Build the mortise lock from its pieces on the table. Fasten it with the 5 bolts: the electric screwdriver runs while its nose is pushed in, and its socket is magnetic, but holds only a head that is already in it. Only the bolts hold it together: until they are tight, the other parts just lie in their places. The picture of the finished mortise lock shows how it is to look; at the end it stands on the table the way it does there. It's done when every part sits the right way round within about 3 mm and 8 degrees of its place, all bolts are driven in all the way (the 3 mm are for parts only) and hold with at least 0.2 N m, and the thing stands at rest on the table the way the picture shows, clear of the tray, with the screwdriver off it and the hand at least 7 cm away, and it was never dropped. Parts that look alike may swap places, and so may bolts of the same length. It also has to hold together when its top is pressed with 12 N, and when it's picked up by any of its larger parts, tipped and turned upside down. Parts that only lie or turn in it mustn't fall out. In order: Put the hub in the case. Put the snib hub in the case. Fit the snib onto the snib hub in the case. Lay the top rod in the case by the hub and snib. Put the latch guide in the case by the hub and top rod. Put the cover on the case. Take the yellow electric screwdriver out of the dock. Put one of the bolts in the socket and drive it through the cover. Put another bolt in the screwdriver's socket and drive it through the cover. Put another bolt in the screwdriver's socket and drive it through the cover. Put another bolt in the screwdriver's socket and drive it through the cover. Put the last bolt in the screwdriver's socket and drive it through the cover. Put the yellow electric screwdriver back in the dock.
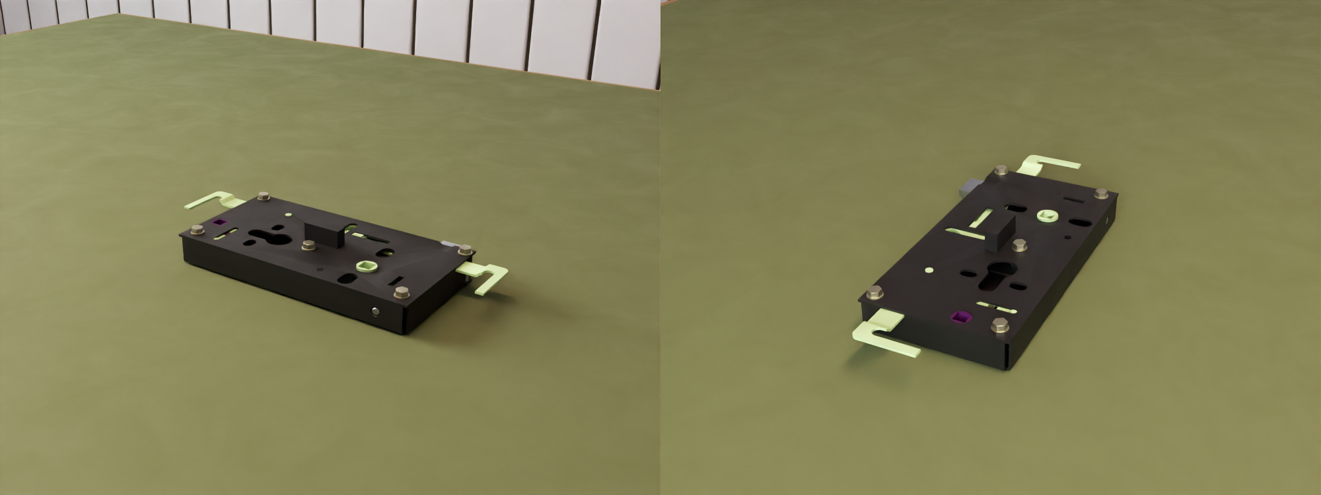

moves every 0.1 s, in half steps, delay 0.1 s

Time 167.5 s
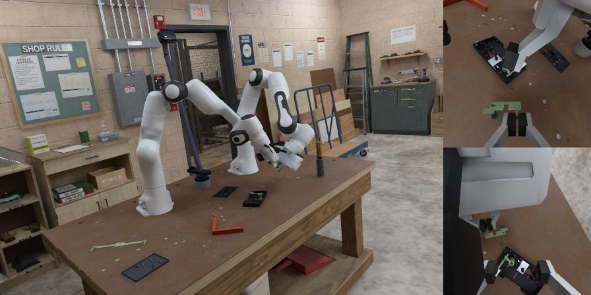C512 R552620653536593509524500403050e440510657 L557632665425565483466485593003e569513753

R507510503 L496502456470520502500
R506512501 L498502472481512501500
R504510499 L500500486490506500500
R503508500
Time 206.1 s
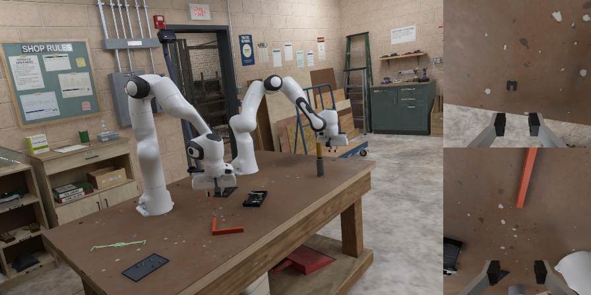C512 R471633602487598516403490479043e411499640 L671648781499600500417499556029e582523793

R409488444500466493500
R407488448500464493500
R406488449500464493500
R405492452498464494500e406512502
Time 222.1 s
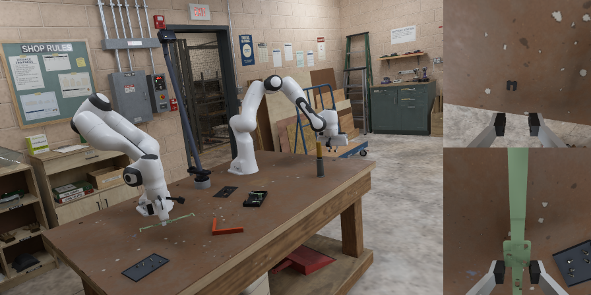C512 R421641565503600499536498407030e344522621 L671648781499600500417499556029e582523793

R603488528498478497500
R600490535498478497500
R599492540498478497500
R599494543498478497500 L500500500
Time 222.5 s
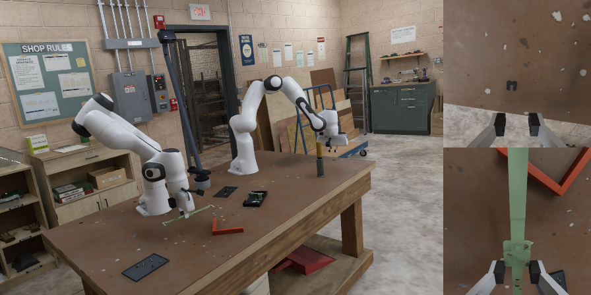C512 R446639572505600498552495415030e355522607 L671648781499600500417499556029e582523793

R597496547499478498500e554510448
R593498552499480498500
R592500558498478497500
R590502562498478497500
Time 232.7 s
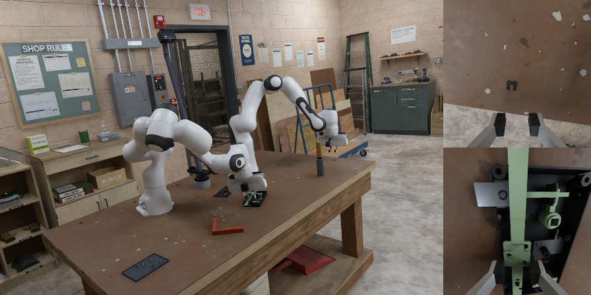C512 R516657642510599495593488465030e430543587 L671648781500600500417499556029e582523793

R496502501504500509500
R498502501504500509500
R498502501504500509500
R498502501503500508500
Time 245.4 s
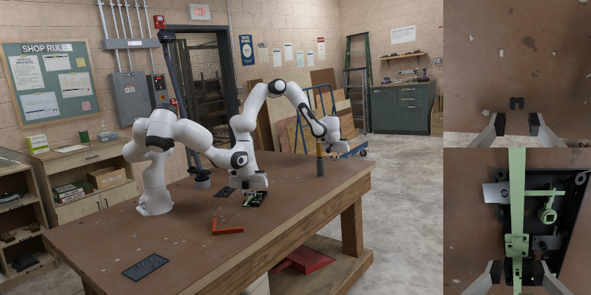C512 R516654641499600499592500462038e430544587 L673658779499600500424499565029e588530795

hold
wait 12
L500502500
L500504500
L499508498
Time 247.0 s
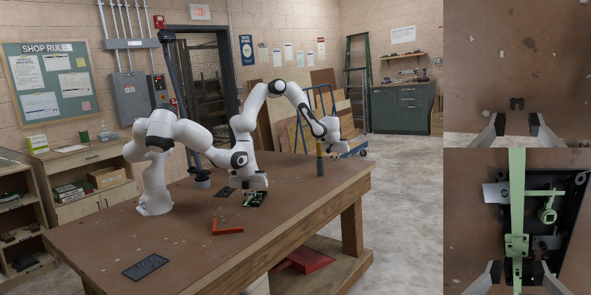C512 R516654642499600499592501462038e430544587 L673659779499600500424499565029e588530795

L499508498
L499508498
L500506500
L500506500
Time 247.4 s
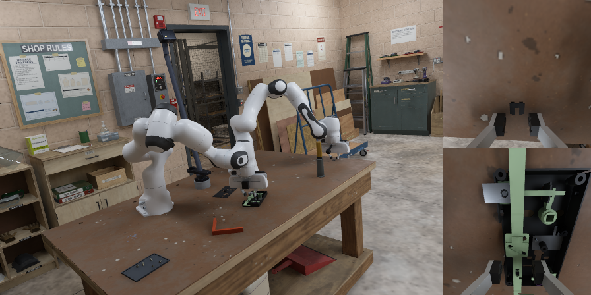C512 R516654642499600499592501462038e430544587 L672660779499600500424499565029e589531795

hold
L500502500
hold
L500502500
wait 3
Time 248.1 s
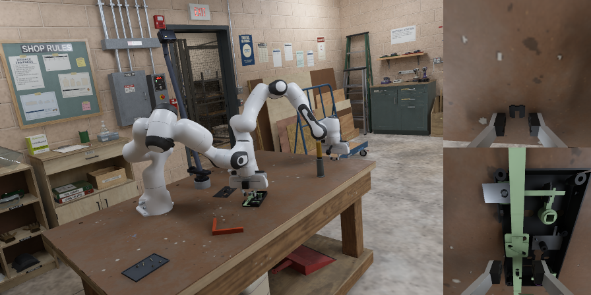C512 R516654642499600499592500462038e430544587 L672661779499600500424499565029e589532795

L500502500
hold
L500502500
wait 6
L500502500500500500497
hold
hold
L500502500500500500497
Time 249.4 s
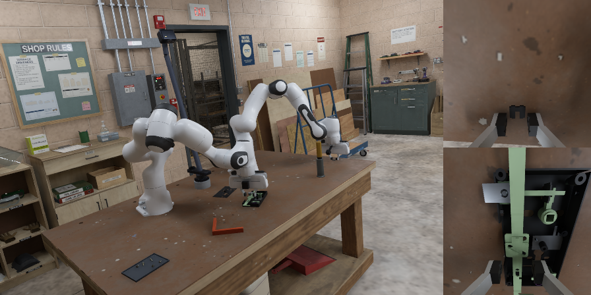C512 R516654642499600499592500462038e430544587 L672661779500600500424500565026e589532795

hold
L500502500500500500497
hold
L498502501500500500497
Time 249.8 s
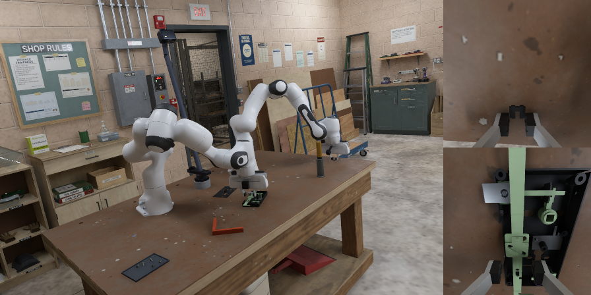C512 R516654642499600499592500462038e430544587 L673661778500600500424500565020e589532795

hold
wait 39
L500500500
R501498502 L500496500
R501496502 L500488500
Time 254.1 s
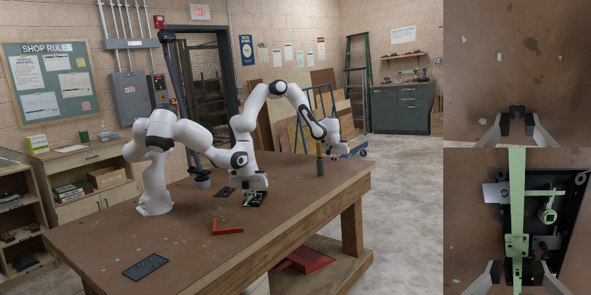C512 R516654642499600499592501462038e430544587 L672661779500600500424500565019e589532795

R500494500 L500480500
R499494498 L497474500
R500492500 L486472498500502503500
R500492500 L469468497500504503500
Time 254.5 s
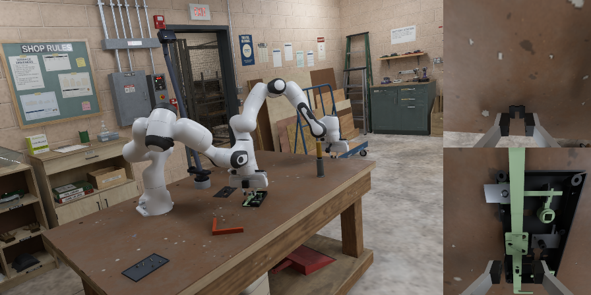C512 R516653642499600499592500462038e429543587 L672657779500600500424500565019e587529795

R500490500 L449470494499504506500
R500488500500502500500 L429472489499506508500
R501484502499504498500 L412474486497508510500
R504482502500504497500 L404472485496508512500
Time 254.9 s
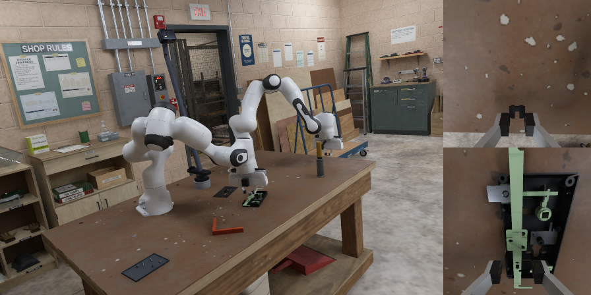C512 R516650642500600499592500460038e428541587 L657650776495600499427497568019e578518794

R505480504501506494500 L399472481496508512500
R508478504503508493500 L397472475496510512500
R512476506503510490497 L396474473495510513500
R516476506505512489496 L397474468496510515500
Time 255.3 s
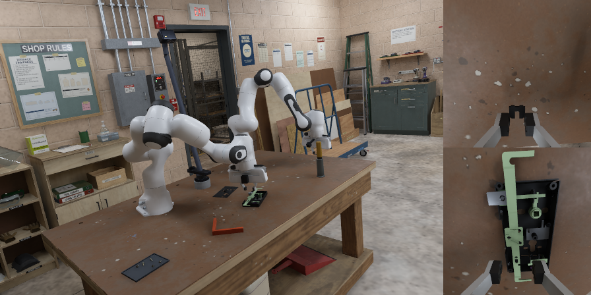C512 R518645643505600501589496455035e426539587 L635644772487599497432493573019e565508789

R516476506504516488497 L398476466496510515500
R520476508505518487500 L402476459495510513500
R521474509506518484497 L403476453493510515500
R522474511509520481500 L406478446493510515500
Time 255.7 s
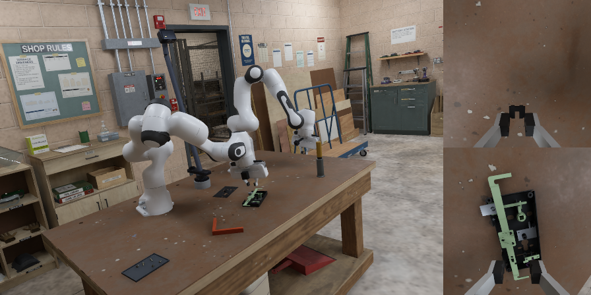C512 R522640644515599503582489444029e425537588 L614639763477597494439490578019e550500778

R525472514511522480500 L408480442494510516500
R528474515512524482500 L410480438494512516500
R529474514513524481500 L414480433493512515500
R529474514513524481500 L418482425492512516500e427500448
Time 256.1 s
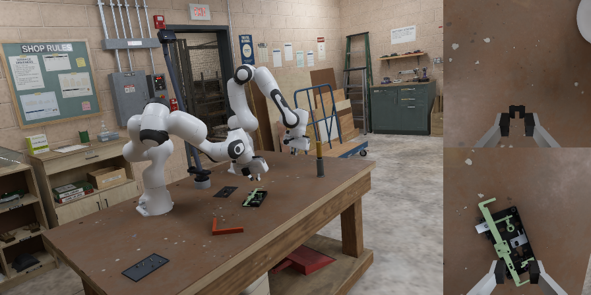C512 R528634647530595507569484429029e424537588 L595635750467594492446488583019e534498763

R528474515515524480500 L422484420492510516500
R528474515515522480500 L427484417492510516500
R526476513515522480500 L432486413489510515500
R526478513516522481500 L438488409489512515500
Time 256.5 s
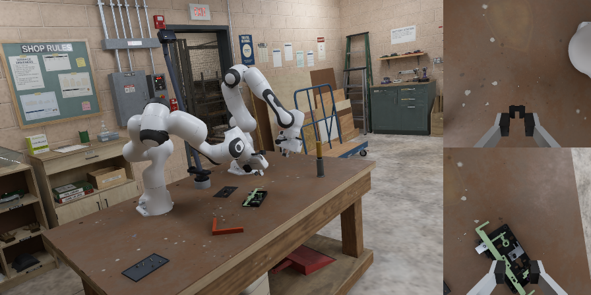C512 R533629650543590510554483418029e424537588 L581633736459591490453488587019e524498758

R526478513519520482500 L443488405490510514500e493500497
R528480512517518483500 L448490405490510514500
R527482510516518484500 L454494403489510512500
R524486513517516486500 L460496401489510512500
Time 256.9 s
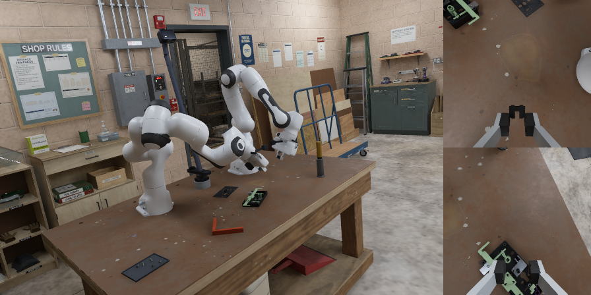C512 R539624653557581513537489408029e425541586 L568631714449585488462490592019e524498758

R523490508515514487500 L465498398489508512500
R523494508514510488500 L469500393489508512500
R521496509510508490500 L472502390489506512500
R520500508510508493500 L476502390489506512500e631532513
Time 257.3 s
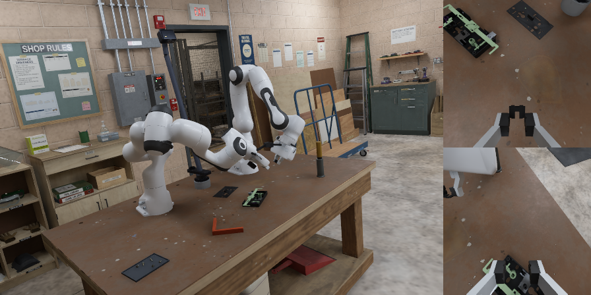C512 R544622655565574516528496404029e427547584 L561631692441579487469492595019e543500760

R520502508508506494500 L480504392488506511500
R516506506507504495500 L483504389488506511500
R513506505504504495500 L487506394490506510500
R512508504 L491506411491504509500
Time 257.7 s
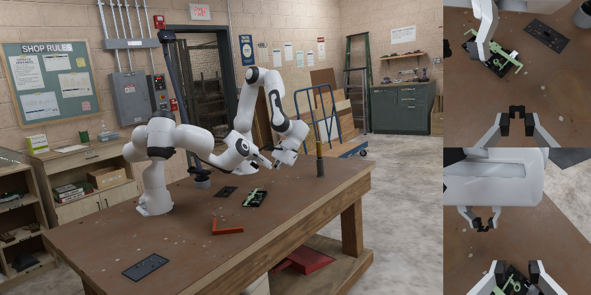C512 R548623656568571517524500403029e429552583 L557632670434574485474496597019e566510758

R510508503 L494504429492504506500
R508508501 L499504450493502505500
R507508500 L500502468
R506506501 L500502486
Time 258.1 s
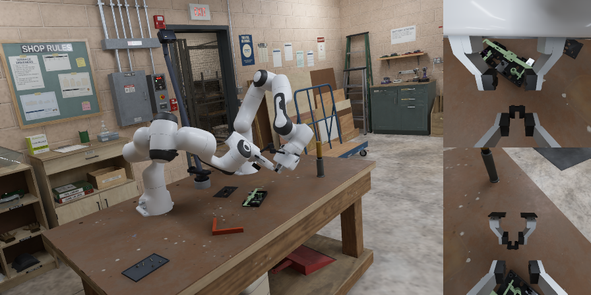C512 R550625657569571517524500403029e431554583 L557633659431571485477498597019e573516753

R503504500 L498500494497500500500
R502502503
R503502500
hold
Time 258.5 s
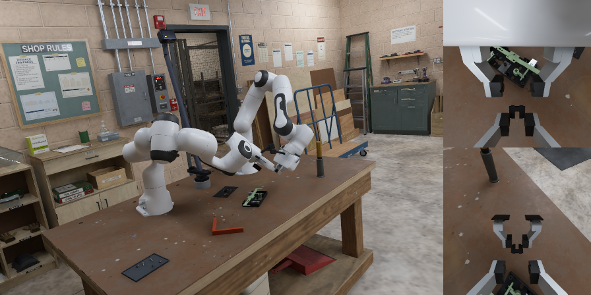C512 R550626657569571517524500403029e432555583 L556633659431571484477499597019e574517753

hold
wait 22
R501504502
R504508502500500497500
R510514503504500495500
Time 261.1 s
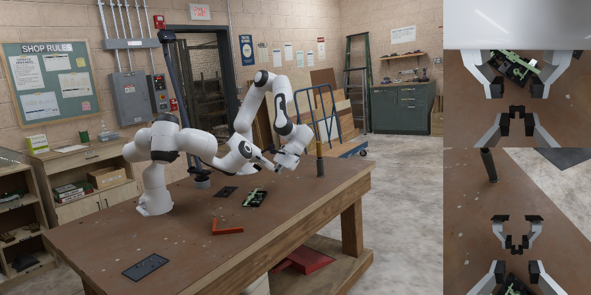C512 R551626657569571517524500403029e432555583 L556633659431571484477500597019e574517753

R511516502504500495500
R511514502502500496500
R510510503
R508508501
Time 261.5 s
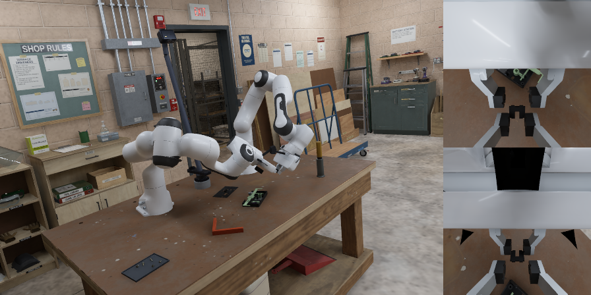C512 R553629658571568518524501403029e434561583 L556633659431571484477500597019e574517753

R507506503
hold
hold
hold
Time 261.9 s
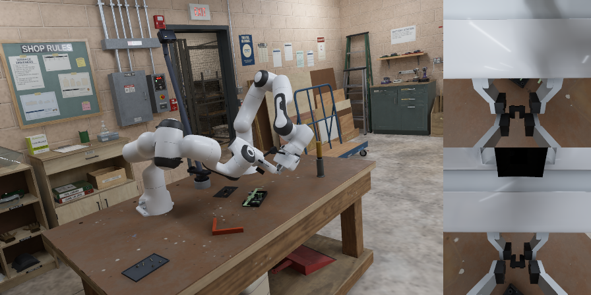C512 R554630658571568518524501403029e435562583 L556633659431571484477500597019e574517753

hold
hold
R500500500500500500495
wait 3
R500500500500500500495
hold
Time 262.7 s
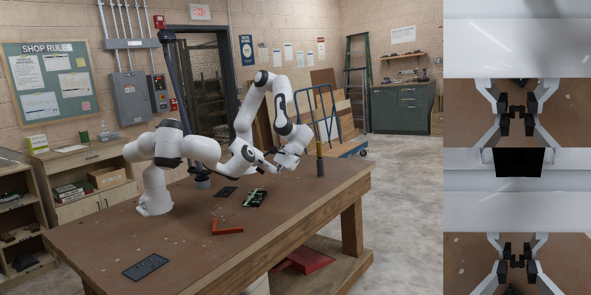C512 R554630658571568518524501403019e435562583 L556633659431571484477500597019e574517753

R500500500500500500495
hold
R500500500500500500495
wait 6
L502500499500500500510
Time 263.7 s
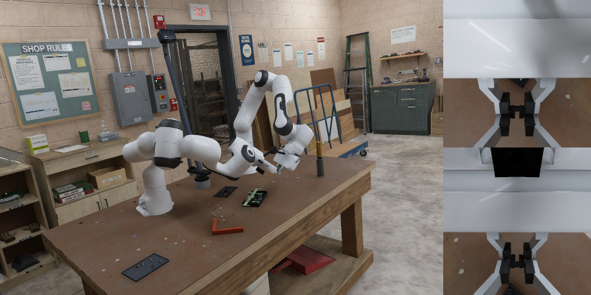C512 R554630658571568518524501403018e435562583 L556633659431571484477500597019e574517753

hold
hold
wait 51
L500498500
R497498500 L503496500
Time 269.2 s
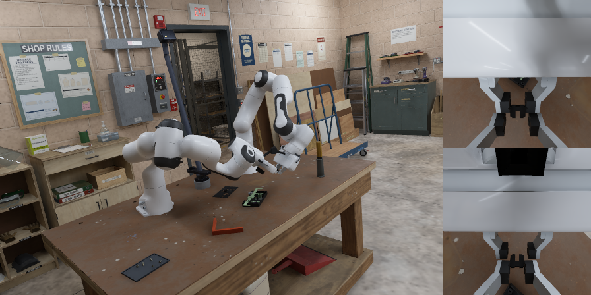C512 R554630658571568518524501403018e435562583 L556633658431571484477500597029e574517753

R494494499 L506492501
R490490500 L512488504
R483486507503502500500 L519484506500500497500
R476482522508508504500e490482500 L531480510501500494500
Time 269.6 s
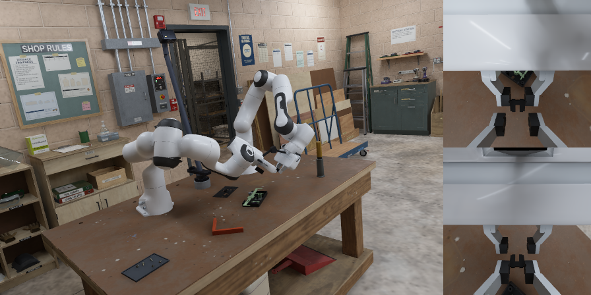C512 R552629658571568518524501403018e433560582 L558631659431571484476500597029e572515754

R471482535513514508500 L545476515503500490500
R464486552519522516500 L561474521504500485500
R461496559521528527500 L568474523505500482500
R459512553521534537500 L578478528506500477500
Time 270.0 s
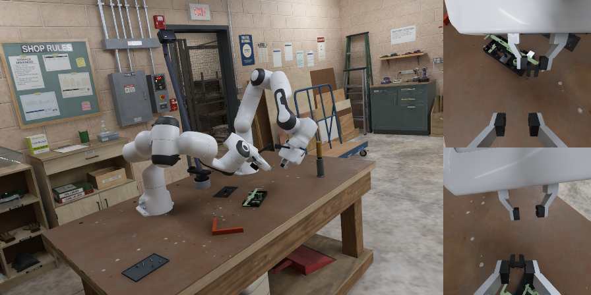C512 R547626665569571517513511401018e432558582 L567626662436576485477500597029e568512756

R461530532517536545500 L582482530506500474500
R464546501508534553500 L582486530506500474500
R466556475500528559500 L576492528506500477500
R468558454494522561500 L563496524505500479500
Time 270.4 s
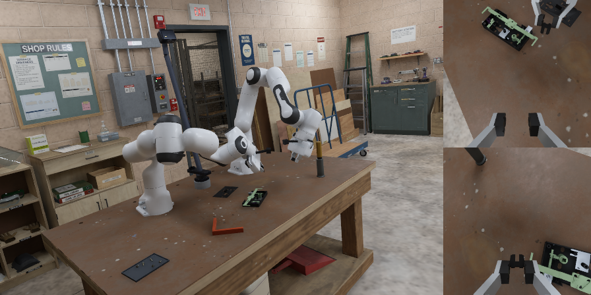C512 R538633671543590509477521405018e437556586 L586622669453587488476500597029e561507759

R469556449490516556500 L550498519506500484500
R473550451491510546500 L534500510504500488500
R480546461493504535500 L519500506
R490538475493502522500 L507500503
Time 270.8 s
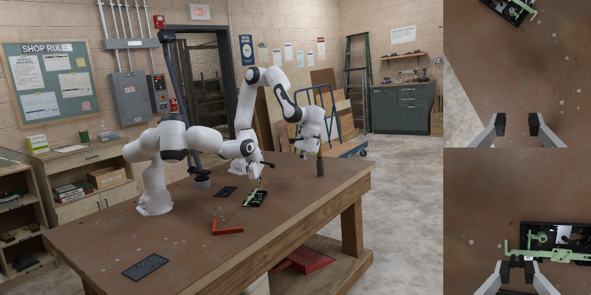C512 R532643662510599502463506407018e440556588 L595621672461592491476500597029e561507759

R496528491
R499518496 L500502500
R500510497500500500500
hold
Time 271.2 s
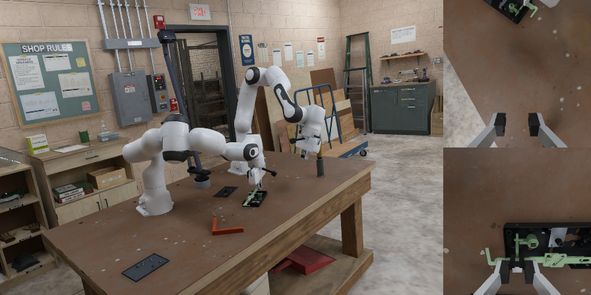C512 R530650658501600499462499407018e442558589 L596622673462592491476500597029e561507759

hold
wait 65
R500502500497500502500
R500508503491500504500
R501514504486500508500e525506519
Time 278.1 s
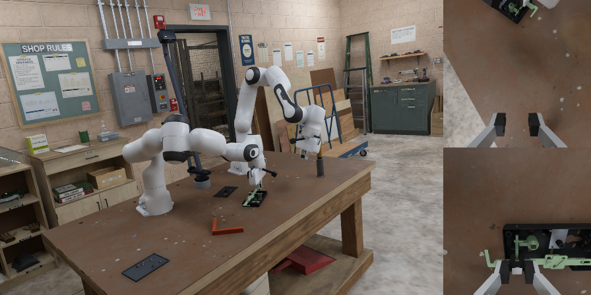C512 R531651658499600497462497407018e444558590 L596622673462592491476500597029e561507759

R502516506481500508500e527540510
R501516504484498509500e519568499
R501510502491500504500e510552498
R500506500
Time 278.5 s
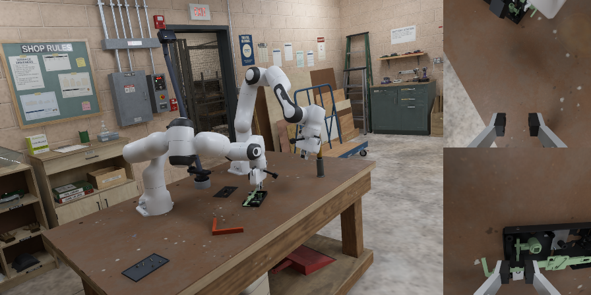C512 R531654659493599487463485408018e448568591 L596622673462592491476500597029e561507759

R500502500
R499504498
hold
R499500496
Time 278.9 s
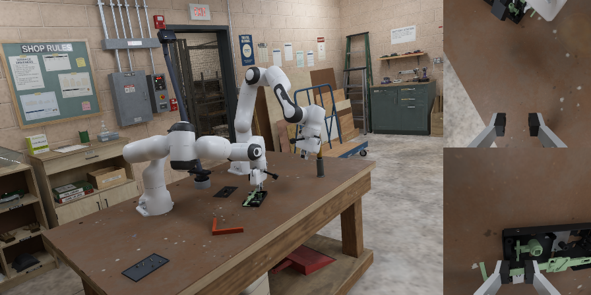C512 R531655659494599486463484409018e448568591 L596622673462592491476500597029e561507759

hold
R498502497
R498502497503500498500
R499502496508500497500
